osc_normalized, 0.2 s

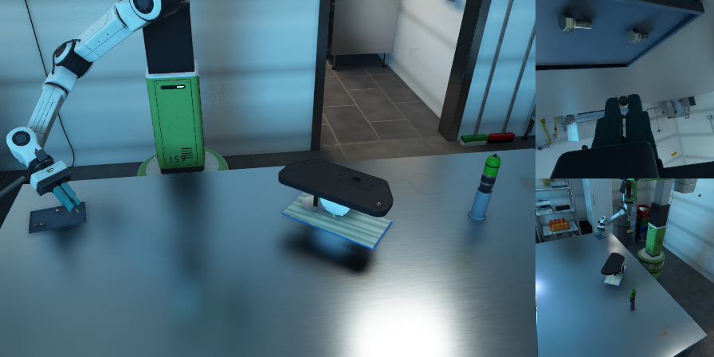R 606 -265 57, 58 58 -57, -69 72 3, 8. Base. Camera 1736 107 844, -83 12 -55, 14 99 0

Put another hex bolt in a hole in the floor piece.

[0.147, 0.217, 0.087, -0.009, 0.113, -0.022, 0.88, 0.000, 0.000, 0.000]
